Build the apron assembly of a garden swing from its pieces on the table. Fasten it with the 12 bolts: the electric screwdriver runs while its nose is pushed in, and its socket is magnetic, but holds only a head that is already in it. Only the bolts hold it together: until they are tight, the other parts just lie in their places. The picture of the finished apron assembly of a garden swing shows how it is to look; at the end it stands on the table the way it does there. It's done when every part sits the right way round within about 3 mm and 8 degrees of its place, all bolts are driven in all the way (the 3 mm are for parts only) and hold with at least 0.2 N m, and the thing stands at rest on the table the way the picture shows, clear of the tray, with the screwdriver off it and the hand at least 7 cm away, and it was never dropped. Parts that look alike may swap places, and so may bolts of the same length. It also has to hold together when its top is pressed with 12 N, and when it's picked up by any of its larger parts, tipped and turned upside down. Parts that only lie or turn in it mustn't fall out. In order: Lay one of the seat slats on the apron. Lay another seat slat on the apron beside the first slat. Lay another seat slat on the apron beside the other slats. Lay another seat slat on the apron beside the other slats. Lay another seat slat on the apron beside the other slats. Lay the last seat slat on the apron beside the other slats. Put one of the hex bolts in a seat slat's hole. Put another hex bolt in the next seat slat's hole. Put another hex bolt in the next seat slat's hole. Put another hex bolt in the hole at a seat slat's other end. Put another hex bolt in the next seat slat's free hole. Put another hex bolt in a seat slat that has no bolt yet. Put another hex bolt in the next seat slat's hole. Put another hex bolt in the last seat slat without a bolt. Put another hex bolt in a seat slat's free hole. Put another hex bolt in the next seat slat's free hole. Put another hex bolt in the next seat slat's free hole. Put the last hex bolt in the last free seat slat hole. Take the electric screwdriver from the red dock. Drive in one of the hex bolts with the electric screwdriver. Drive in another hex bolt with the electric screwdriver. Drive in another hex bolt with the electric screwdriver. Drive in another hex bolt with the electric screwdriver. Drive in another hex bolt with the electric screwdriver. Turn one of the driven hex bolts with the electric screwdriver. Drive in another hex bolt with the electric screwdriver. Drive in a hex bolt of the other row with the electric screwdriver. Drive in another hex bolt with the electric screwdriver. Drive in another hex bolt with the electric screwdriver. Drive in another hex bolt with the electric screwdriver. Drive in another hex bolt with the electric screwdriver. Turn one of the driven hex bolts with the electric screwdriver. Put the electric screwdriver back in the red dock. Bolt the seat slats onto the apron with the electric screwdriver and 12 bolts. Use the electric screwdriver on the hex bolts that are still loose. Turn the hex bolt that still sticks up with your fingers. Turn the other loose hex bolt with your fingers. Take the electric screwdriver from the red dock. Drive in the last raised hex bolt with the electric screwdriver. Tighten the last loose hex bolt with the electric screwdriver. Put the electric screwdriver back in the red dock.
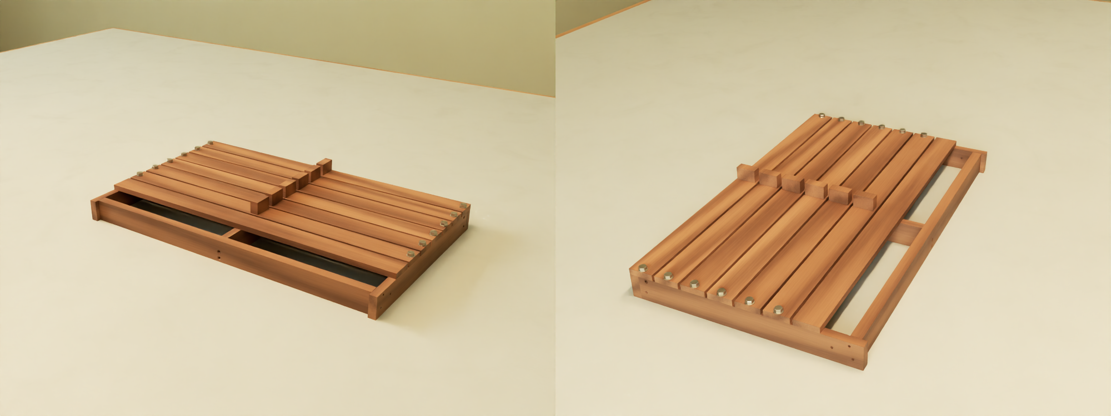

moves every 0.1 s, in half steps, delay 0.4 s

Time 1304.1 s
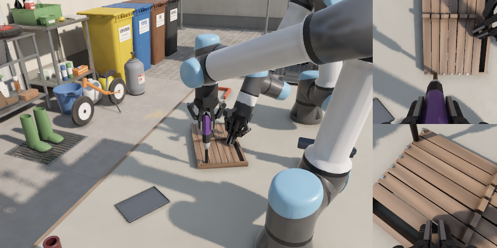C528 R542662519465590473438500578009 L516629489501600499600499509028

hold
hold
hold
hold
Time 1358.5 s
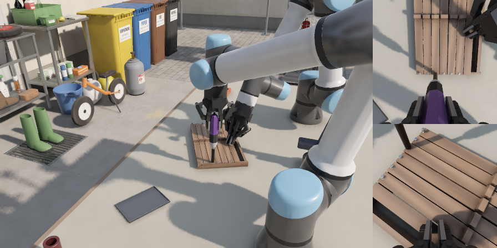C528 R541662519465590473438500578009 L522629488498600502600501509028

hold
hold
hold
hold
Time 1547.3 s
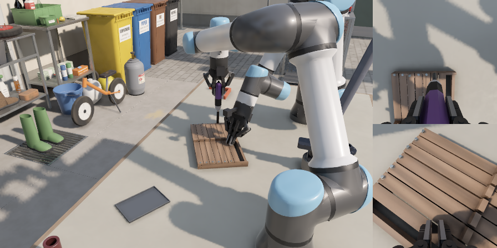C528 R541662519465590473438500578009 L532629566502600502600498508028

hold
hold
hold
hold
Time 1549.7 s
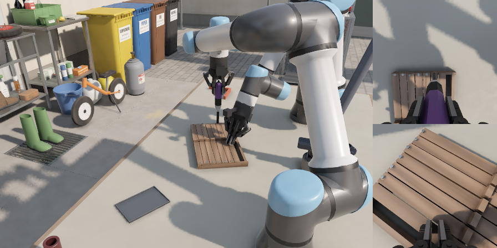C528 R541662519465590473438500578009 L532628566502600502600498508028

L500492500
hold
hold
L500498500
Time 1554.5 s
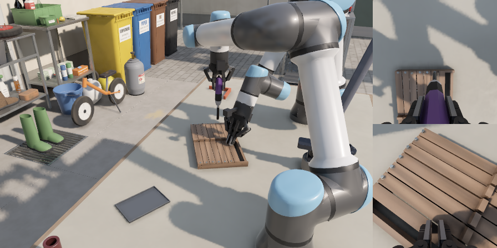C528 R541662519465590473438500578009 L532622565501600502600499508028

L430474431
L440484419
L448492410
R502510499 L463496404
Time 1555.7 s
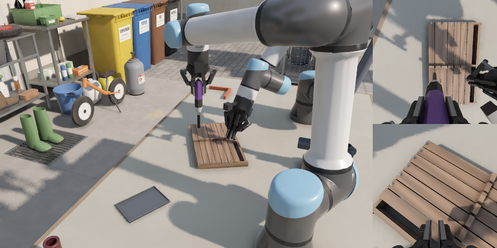C528 R540652517464588470435500576009 L510611517501600503600498508028

R445512466490488510500 L553522423
R463528479491492509500 L549526439
R485534493 L531534465
R495530498 L516532484
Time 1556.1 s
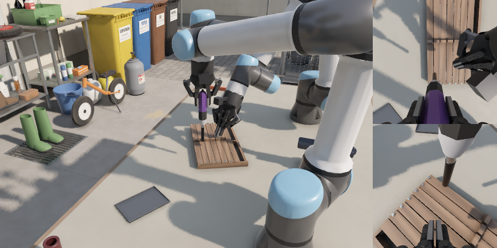C528 R525648508461583459428501569002 L516614496501600503600499508028

R500518500 L506518494
R500506500
hold
hold
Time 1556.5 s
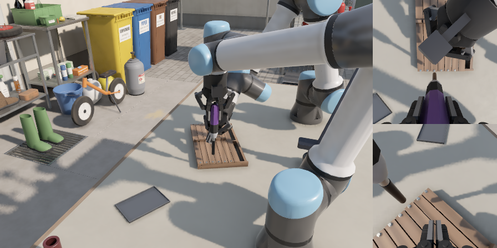C528 R520654505460580455425500566002 L523621487501600502600499508028

hold
hold
hold
hold
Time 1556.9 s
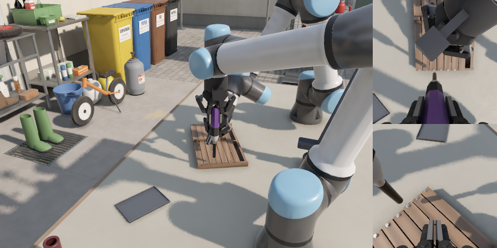C528 R520655505460579455425500567002 L523621487501600502600499508028

hold
hold
hold
hold
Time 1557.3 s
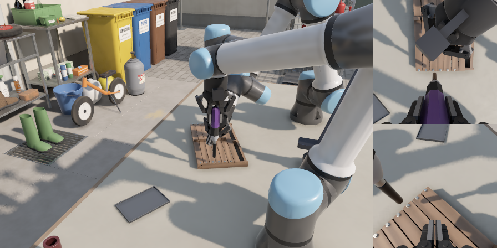C528 R520655505460579455425500567002 L523621487501600502600499508028

hold
hold
hold
hold
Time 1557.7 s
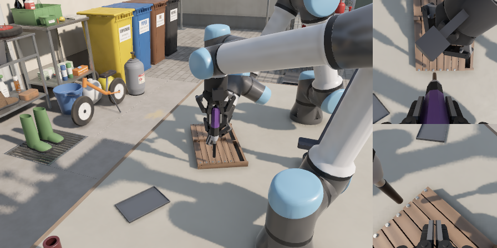C528 R520655505460579455425500567002 L523621487501600502600499508028

hold
hold
hold
hold
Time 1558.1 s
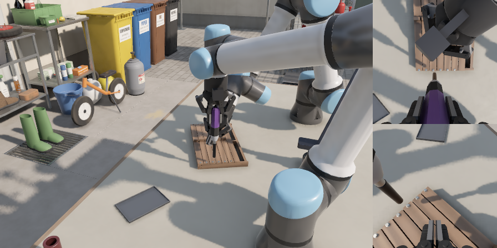C528 R520655505460579455425500567002 L523621487501600502600499508028

hold
hold
hold
hold
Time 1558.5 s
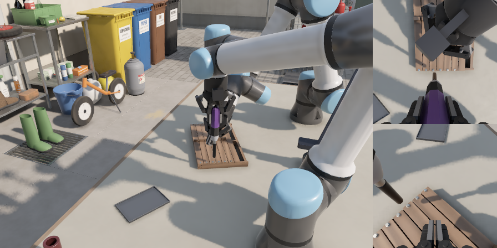C528 R520655505460579455425500567002 L523621487501600502600499508028

hold
hold
hold
hold
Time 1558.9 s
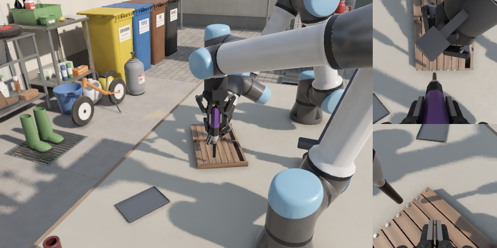C528 R520655505460579455425500567002 L523621487501600502600499508028

hold
hold
hold
hold
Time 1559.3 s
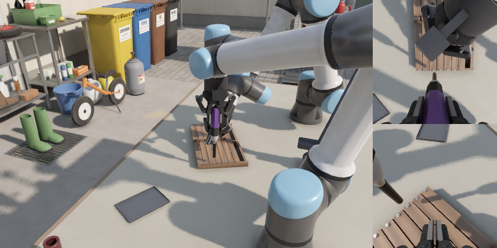C528 R520655505460579455425500567002 L523621487501600502600499508028

hold
hold
hold
hold
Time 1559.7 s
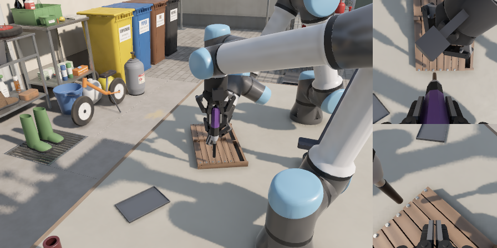C528 R520655505460579455425500567002 L523621487501600502600499508028

hold
hold
hold
hold
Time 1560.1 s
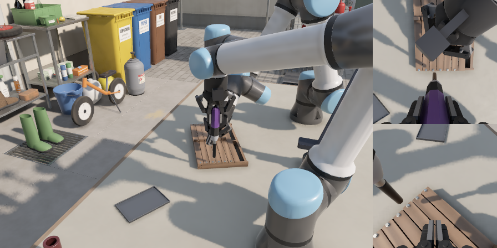C528 R520655505460579455425500567002 L523621487501600502600499508028

hold
hold
hold
hold
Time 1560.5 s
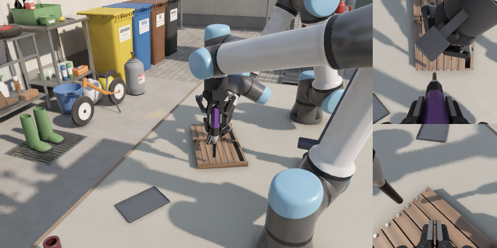C528 R520655505460579455425500567002 L523621487501600502600499508028

hold
hold
hold
hold
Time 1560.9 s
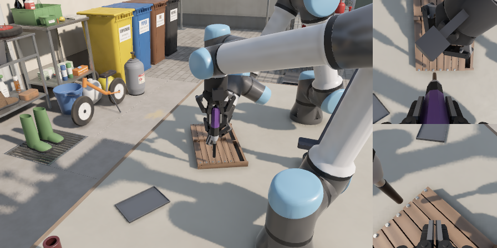C528 R520655505460579455425500567002 L523621487501600502600499508028

hold
hold
hold
hold
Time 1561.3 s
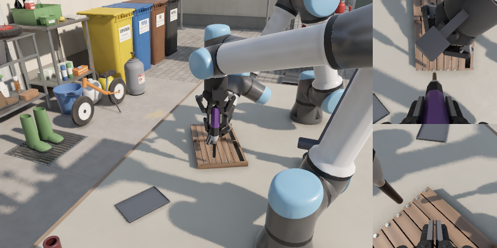C528 R520655505460579455425500567002 L523621487501600502600499508028

hold
hold
hold
hold
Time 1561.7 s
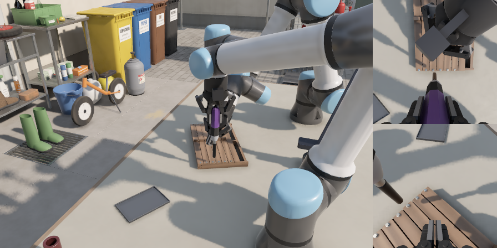C528 R520655505460579455425500567002 L523621487501600502600499508028

hold
hold
hold
hold
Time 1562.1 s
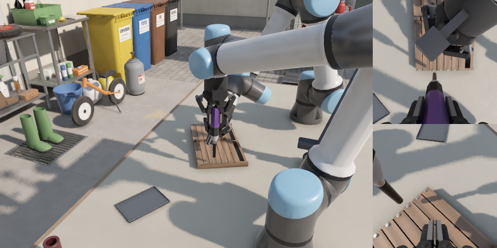C528 R520655505460579455425500567002 L523621487501600502600499508028

hold
hold
hold
hold
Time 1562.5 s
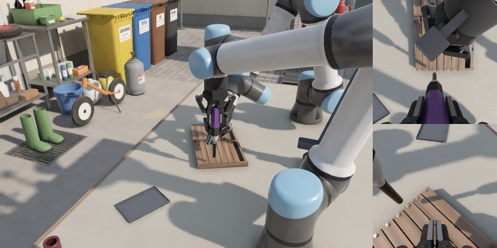C528 R520655505460579455425500567002 L523621487501600502600499508028

hold
hold
hold
hold
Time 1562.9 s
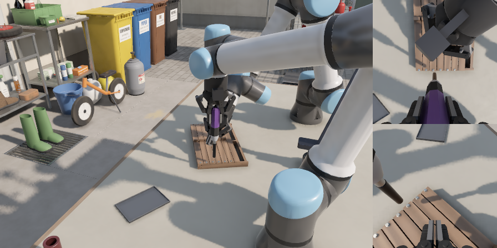C528 R520655505460579455425500567002 L523621487501600502600499508028

hold
hold
hold
hold
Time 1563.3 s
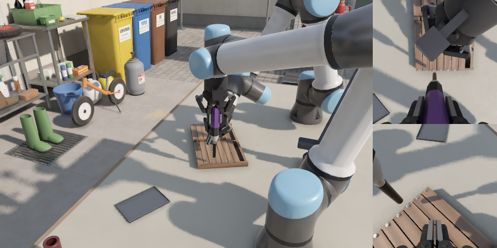C528 R520655505460579455425500567002 L523621487501600502600499508028

hold
hold
hold
hold
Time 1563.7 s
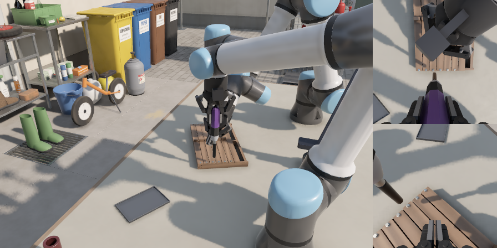C528 R520655505460579455425500567002 L523621487501600502600499508028

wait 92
R500502500
R500506500
R501510502
R501512502
R500512500
R500512500
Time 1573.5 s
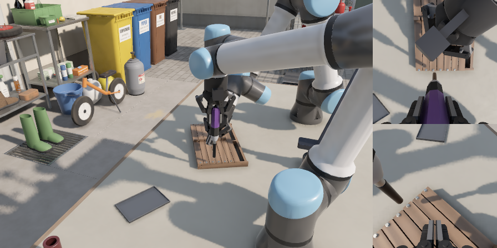C528 R520655505460579455425500567002 L523621487501600502600499508028

R500512500
R501510502
R501512502
R500512500
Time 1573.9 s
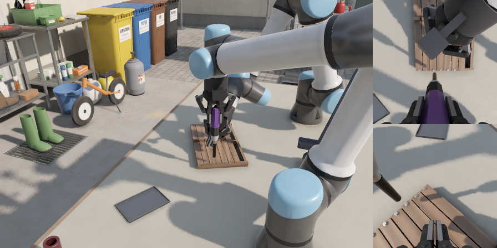C528 R520658505460579455425500567002 L523621487501600502600499508028

R499510498
R500508500
R500506500
R500506500
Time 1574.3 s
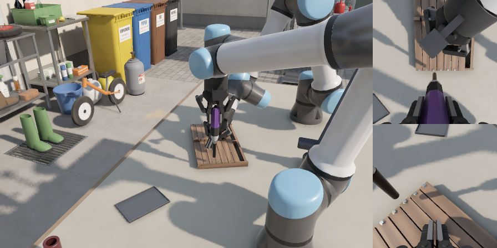C528 R520660506460580455425500567002 L523621487501600502600499508028

hold
R500504500
R498506501
R500500500
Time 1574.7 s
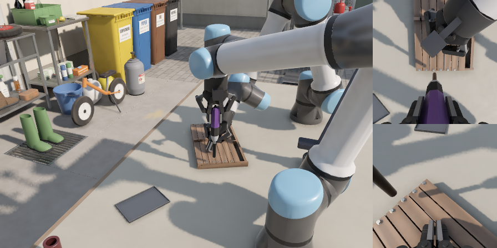C528 R520662505460579455425500567002 L523621487501600502600499508028

hold
hold
hold
hold
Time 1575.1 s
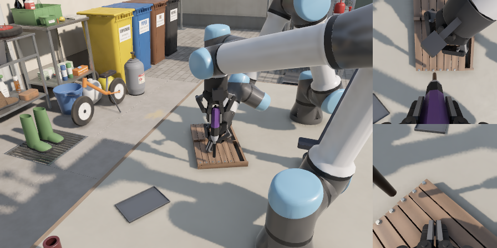C528 R520662506460579454425500566002 L523621487501600502600499508028

hold
hold
hold
hold
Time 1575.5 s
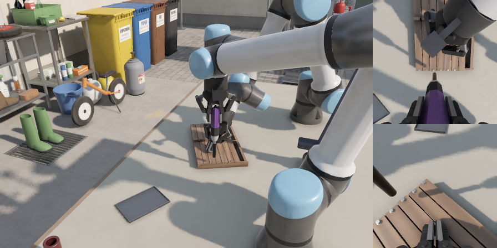C528 R520662506460579455425500567002 L523621487501600502600499508028

R500504500
R500510500
R500514500
R500516500
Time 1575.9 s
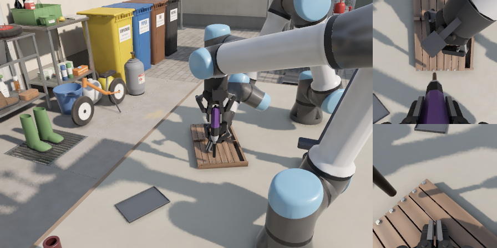C528 R520662506460579455425500567002 L523621487501600502600499508028

hold
hold
R500518500502500499497
hold
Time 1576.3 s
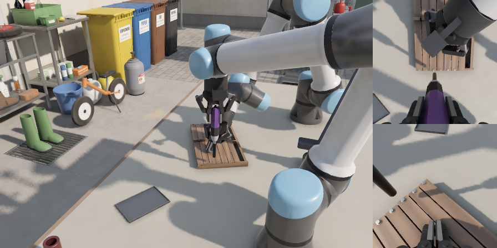C528 R520662505459579454425500566001 L523621487501600502600499508028

hold
hold
hold
hold
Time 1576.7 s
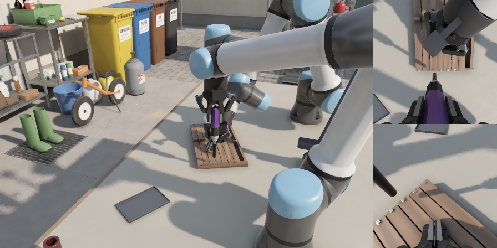C528 R521662505459579453425500566000 L523621487501600502600499508028

hold
hold
hold
hold
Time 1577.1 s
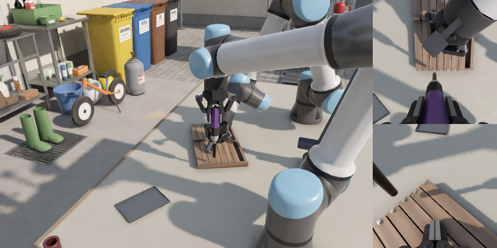C528 R521662505459579453425500566000 L523621487501600502600499508028

hold
hold
hold
hold
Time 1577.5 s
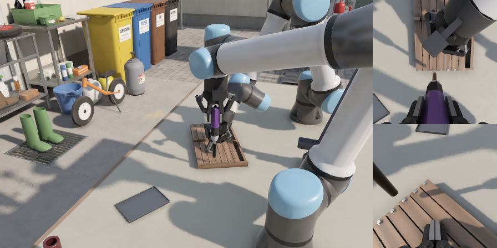C528 R521662505459579453425500566000 L523621487501600502600499508028

hold
hold
hold
hold
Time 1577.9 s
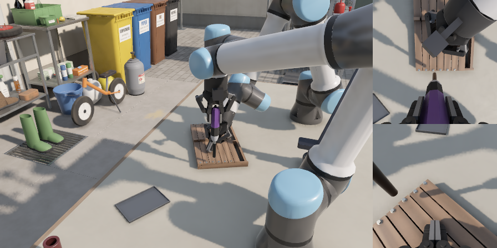C528 R521662505459579453425500566000 L523621487501600502600499508028

hold
hold
hold
hold
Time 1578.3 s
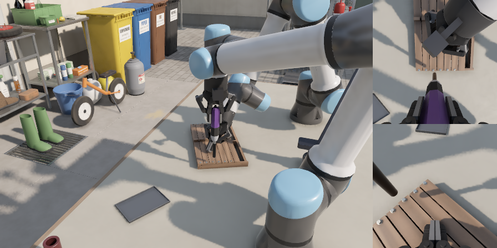C528 R521662505459579453425500566000 L523621487501600502600499508028

hold
hold
hold
hold
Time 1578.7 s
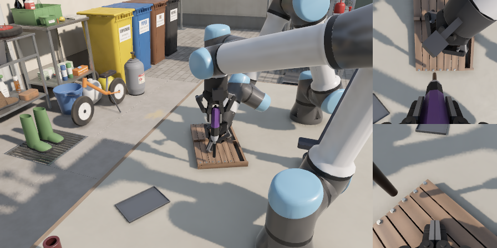C528 R521662505459579453425500566000 L523621487501600502600499508028

hold
hold
hold
hold
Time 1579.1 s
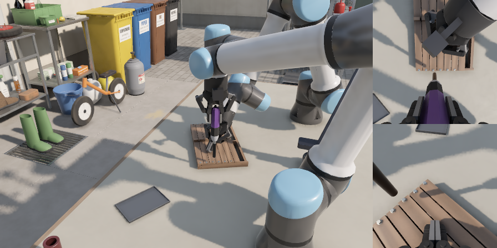C528 R521662505459579453425500566000 L523621487501600502600499508028

hold
hold
hold
hold
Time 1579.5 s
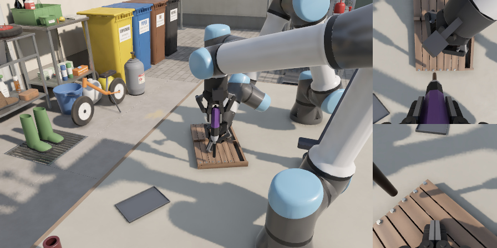C528 R521662505459579453425500566000 L523621487501600502600499508028

hold
hold
hold
hold
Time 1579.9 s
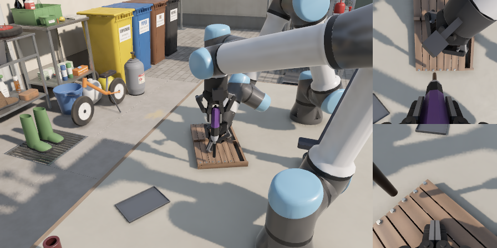C528 R521662505459579453425500566000 L523621487501600502600499508028

hold
hold
hold
hold
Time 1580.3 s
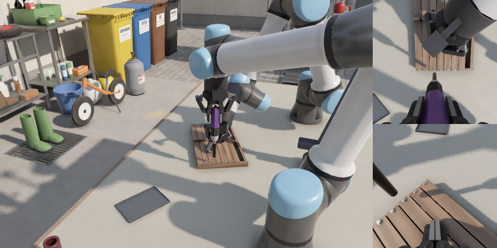C528 R521662505459579453425500566000 L523621487501600502600499508028

hold
hold
hold
hold
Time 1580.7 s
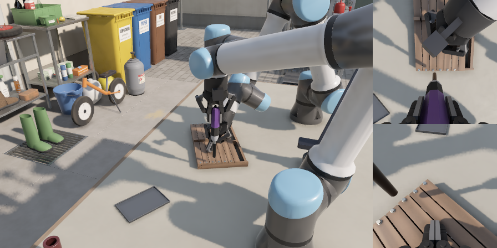C528 R521662505459579453425500566000 L523621487501600502600499508028

hold
hold
hold
hold
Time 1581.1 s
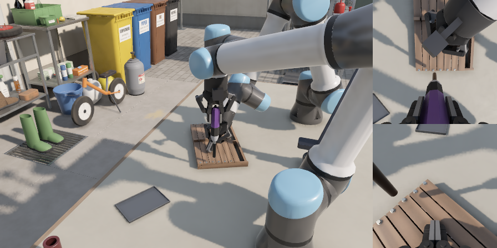C528 R521662505459579453425500566000 L523621487501600502600499508028

hold
hold
hold
hold
